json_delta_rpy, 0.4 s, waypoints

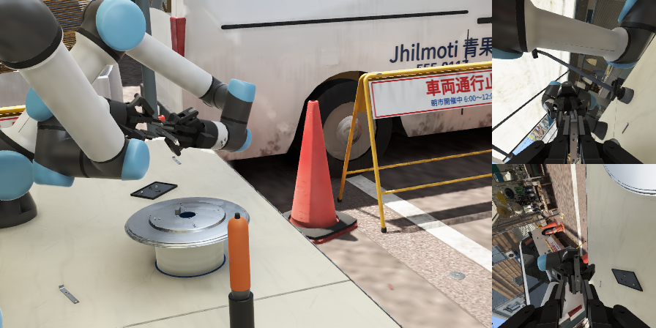R 408 196 245, 77 51 -39, -51 12 -85, 24. L 459 270 219, -80 -51 30, -42 13 -90, 9. Camera 213 -1107 557, 29 91 -30, 95 -32 -4

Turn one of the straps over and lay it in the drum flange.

{"right": {"position": {"x": 5.2, "y": 5.3, "z": -2.8}, "rotation": {"roll": 0.7, "pitch": -1.0, "yaw": 0.0}}, "left": {"position": {"x": -5.6, "y": -10.6, "z": 4.5}, "rotation": {"roll": 0.6, "pitch": 4.2, "yaw": 0.0}, "grip": 0.07}}
